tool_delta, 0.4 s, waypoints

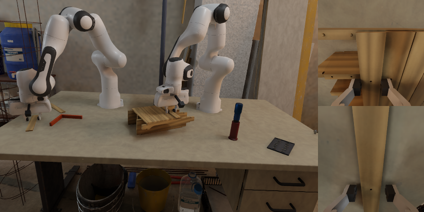R -704 499 1098, 0 100 0, -93 0 -37, 46. L 86 403 1071, -1 100 0, -89 -1 -46, 31. Camera 515, 2 33 94, 100 -5 0

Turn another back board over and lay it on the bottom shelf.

R500500500500500500460 L500500500500500500515
